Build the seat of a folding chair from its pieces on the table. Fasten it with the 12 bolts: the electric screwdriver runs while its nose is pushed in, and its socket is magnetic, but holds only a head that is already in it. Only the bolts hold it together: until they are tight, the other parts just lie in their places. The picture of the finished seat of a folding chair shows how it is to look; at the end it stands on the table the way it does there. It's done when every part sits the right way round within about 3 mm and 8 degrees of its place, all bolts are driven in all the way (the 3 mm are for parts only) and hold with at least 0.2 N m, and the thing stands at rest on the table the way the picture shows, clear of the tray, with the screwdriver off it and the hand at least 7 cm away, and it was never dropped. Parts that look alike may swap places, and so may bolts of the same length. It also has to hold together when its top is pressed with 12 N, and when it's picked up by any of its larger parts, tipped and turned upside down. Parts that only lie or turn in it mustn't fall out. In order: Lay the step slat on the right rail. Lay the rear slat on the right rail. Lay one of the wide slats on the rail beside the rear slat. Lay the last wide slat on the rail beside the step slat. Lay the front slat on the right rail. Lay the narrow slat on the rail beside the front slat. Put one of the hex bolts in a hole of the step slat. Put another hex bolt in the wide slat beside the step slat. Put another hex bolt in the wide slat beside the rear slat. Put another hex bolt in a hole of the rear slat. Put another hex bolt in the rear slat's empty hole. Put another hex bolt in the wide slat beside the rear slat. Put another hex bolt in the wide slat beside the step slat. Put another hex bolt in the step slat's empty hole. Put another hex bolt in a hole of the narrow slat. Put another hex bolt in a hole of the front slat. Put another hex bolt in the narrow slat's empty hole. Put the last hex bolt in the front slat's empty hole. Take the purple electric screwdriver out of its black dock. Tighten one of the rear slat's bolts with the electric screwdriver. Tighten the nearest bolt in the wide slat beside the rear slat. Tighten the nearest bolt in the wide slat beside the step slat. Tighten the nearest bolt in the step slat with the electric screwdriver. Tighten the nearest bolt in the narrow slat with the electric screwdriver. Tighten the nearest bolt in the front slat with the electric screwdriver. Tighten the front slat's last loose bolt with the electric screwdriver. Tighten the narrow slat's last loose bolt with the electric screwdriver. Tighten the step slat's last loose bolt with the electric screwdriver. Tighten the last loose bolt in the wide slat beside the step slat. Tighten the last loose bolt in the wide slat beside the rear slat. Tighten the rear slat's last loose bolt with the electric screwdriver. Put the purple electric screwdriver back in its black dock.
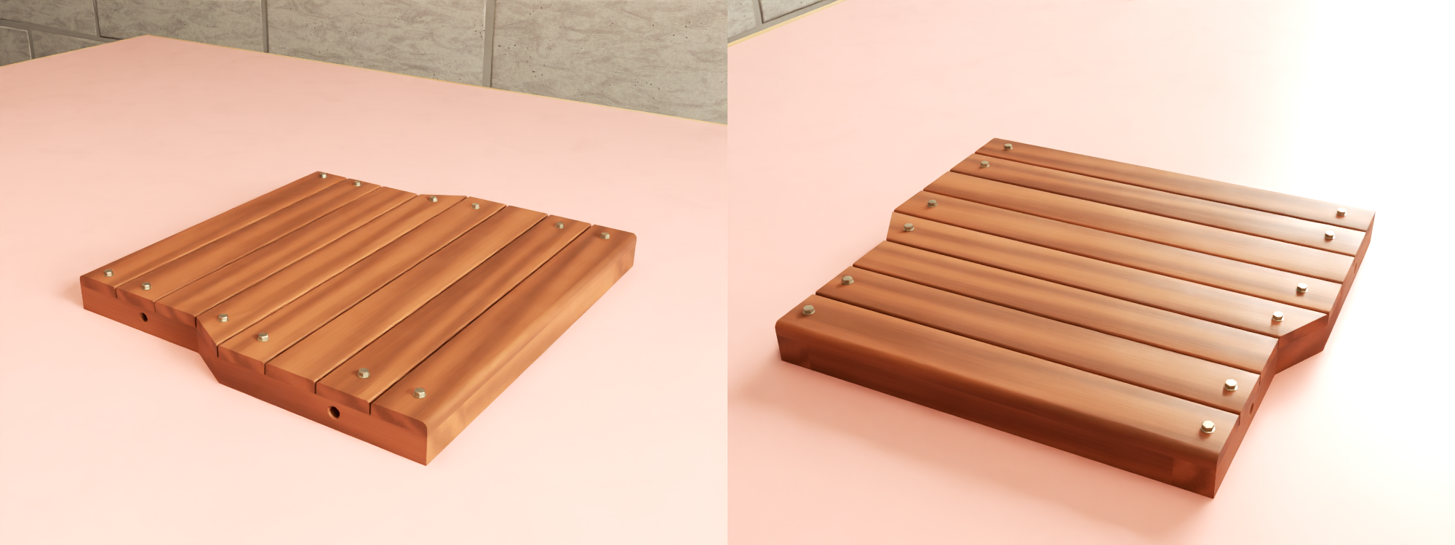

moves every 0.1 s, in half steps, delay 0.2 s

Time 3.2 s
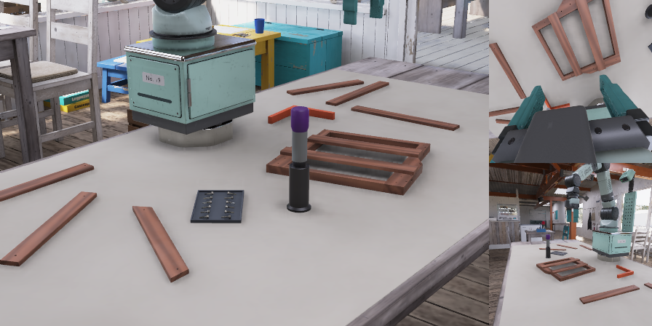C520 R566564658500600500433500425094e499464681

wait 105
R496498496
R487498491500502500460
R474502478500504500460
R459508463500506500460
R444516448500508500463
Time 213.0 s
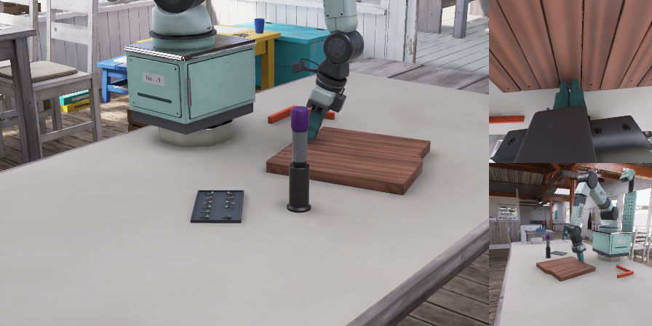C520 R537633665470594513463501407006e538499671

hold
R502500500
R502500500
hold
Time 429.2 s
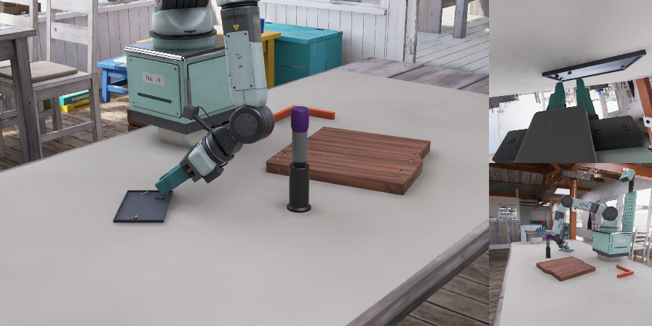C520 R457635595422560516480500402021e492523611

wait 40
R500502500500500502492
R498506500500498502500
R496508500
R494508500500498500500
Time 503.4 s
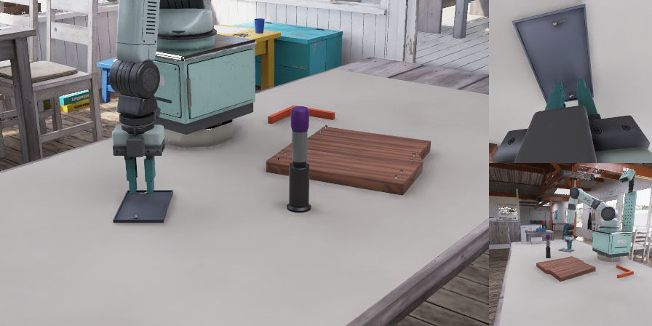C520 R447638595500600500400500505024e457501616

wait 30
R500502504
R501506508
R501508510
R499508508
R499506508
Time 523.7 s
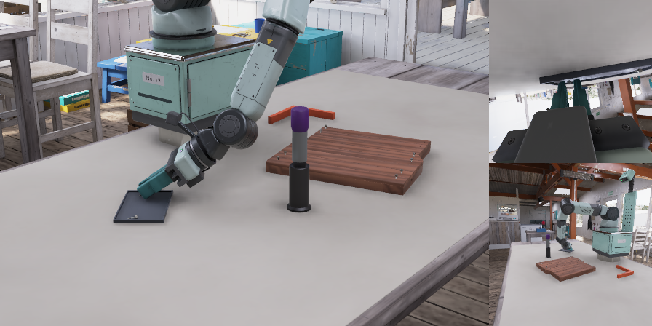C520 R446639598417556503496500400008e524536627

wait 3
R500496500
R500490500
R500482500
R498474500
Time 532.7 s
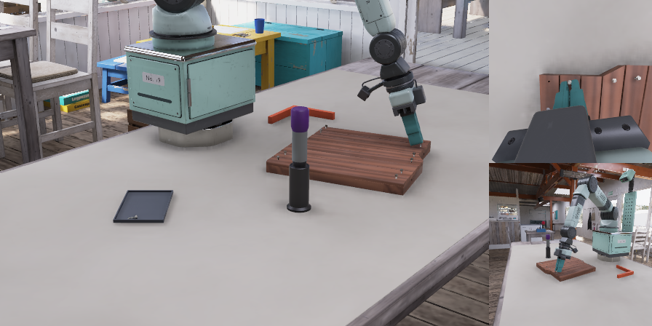C520 R599634653531594489471498404006e543508673

hold
hold
hold
hold
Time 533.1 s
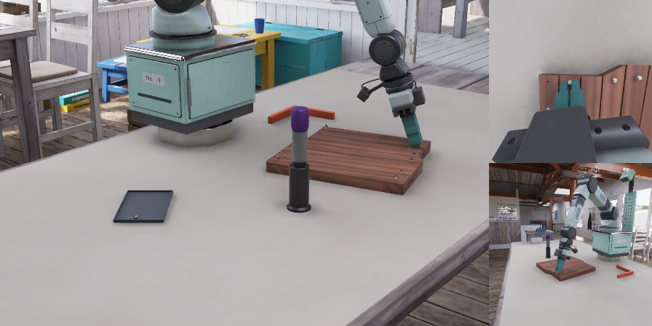C520 R598635653531594488471498404006e543508673

hold
R500500500500500500515
R500500500500500500507
hold
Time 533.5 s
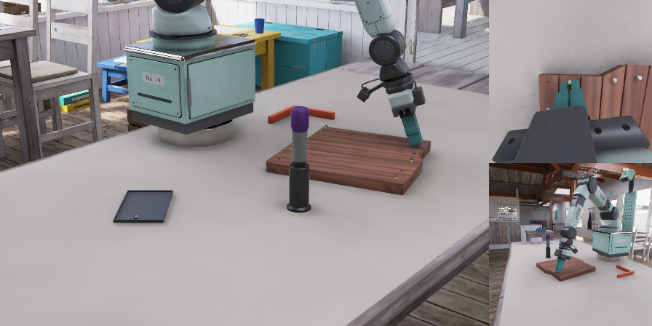C520 R598635653531594489471498404006e543508673

hold
hold
R500494500
R500484500
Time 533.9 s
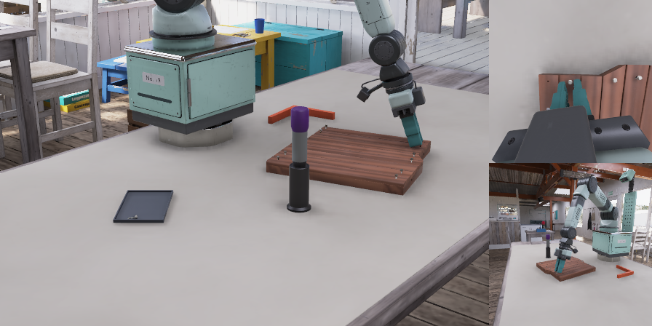C520 R598635653531594489471498404013e543508673

R504476500
R510472497
R512474497
R508482497
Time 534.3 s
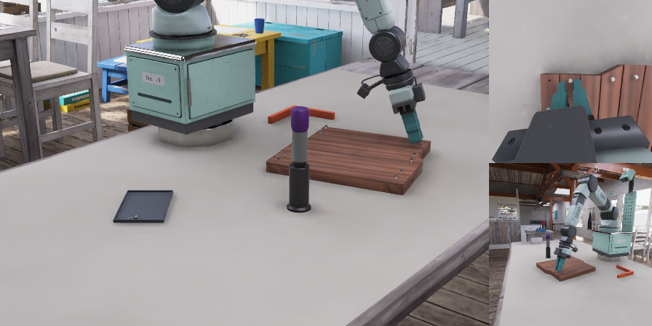C520 R599632653531594489471498404013e542506673

R504490500
hold
hold
hold
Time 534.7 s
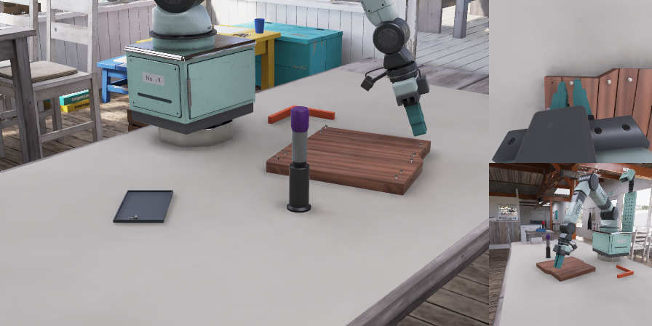C520 R600628652531594489471498404013e541504674

hold
hold
hold
hold
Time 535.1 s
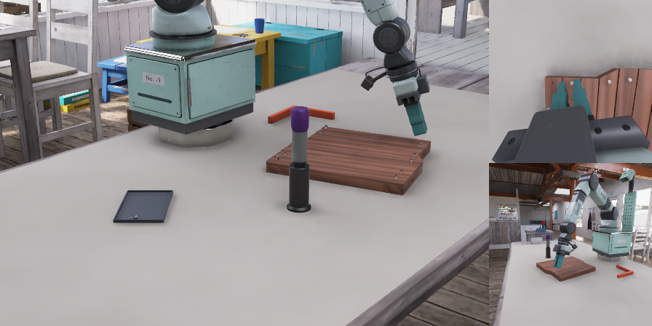C520 R600628652531594489471498404013e541504674

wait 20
R496496496
R487494491500502500511
R468490480500506502500
R450488468502508502500
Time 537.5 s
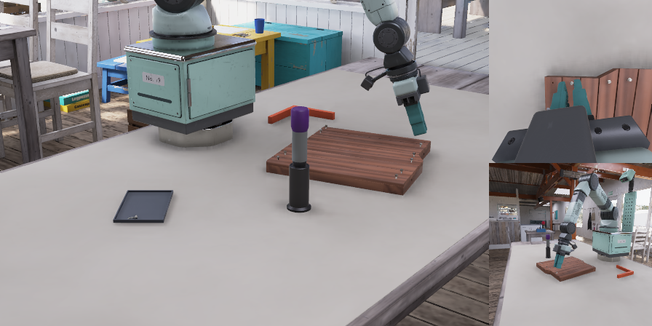C520 R600628652531594489471498404013e541503674

R430486453502512504500
R416490446502516504500
R410492444502516504500
R405494441502516506500
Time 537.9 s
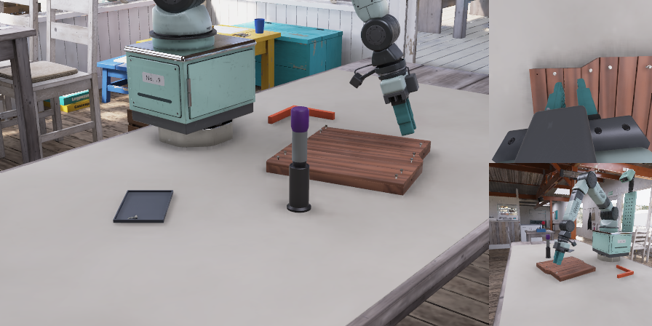C520 R590625646529595488466498406024e536498669

R403494441502518506500
R402494443502520506500
R398498447502520506500
R400500451504520504500
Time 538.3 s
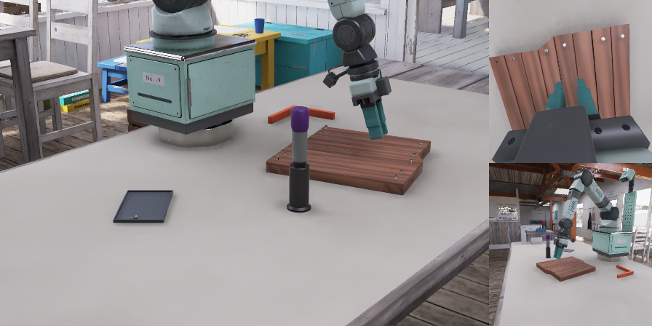C520 R571624633525596486454499411024e527493659

R402502455504520504500
R402500455504520506500
R402500455504522506500
R400500453504524506500
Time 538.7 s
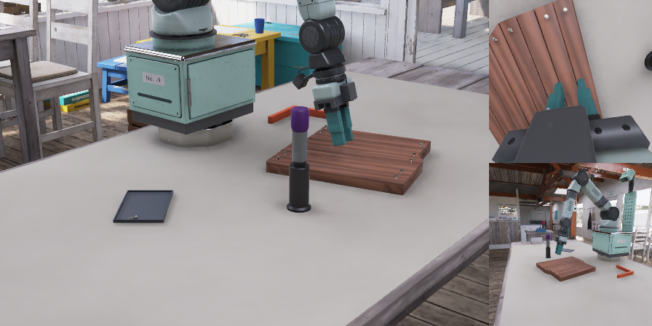C520 R549623623520597485442499419024e517490648

R402504455504524506500
R400504455504524506500
R400506455506524506500
R402504453506526504500
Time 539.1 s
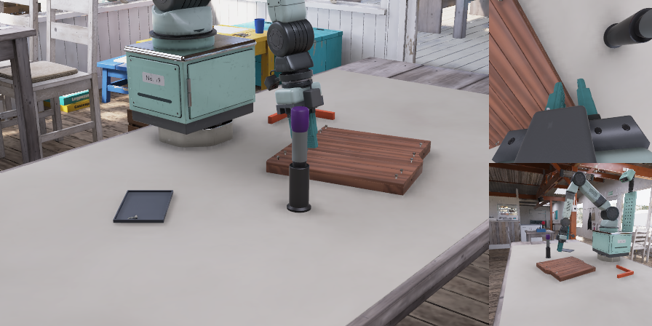C520 R529624613513598485429499430024e505488639

R404506453506526504500
R404508453506524504500
R404508451506524504500
R404508451506524504500
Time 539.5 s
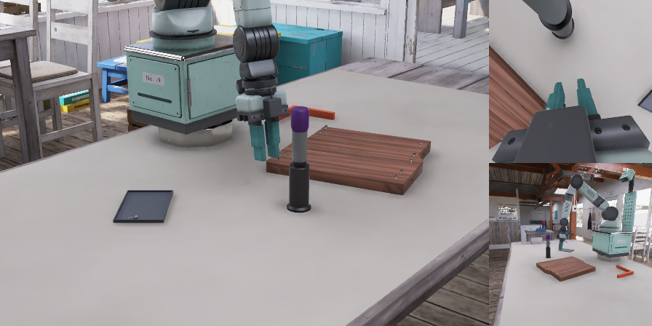C520 R508625603508599488417500444024e492489631

R408510449506524504500
R408516449506524504500
R404518449506522504500
R402518449506522502500
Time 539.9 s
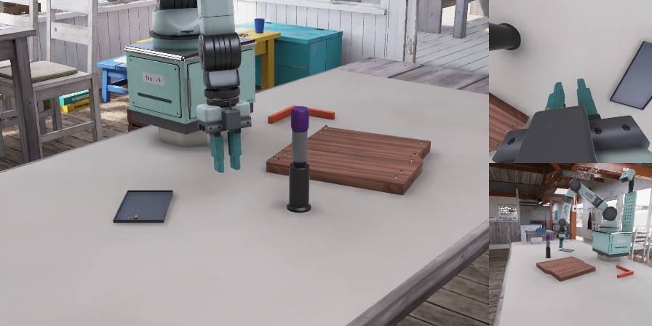C520 R488627592504600492409500459024e478491624

R402516449504520502500e446530476
R404516451504520502500
R404516453504518502500
R408518455504518500500
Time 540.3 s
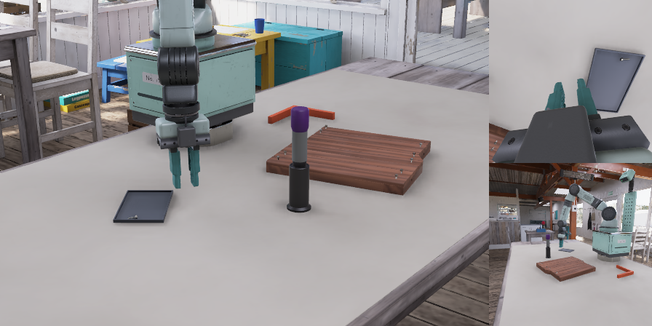C520 R470630582502600496404500473024e466498618

R427522463504514500500
R444524474504512500500
R471520486
R487514493
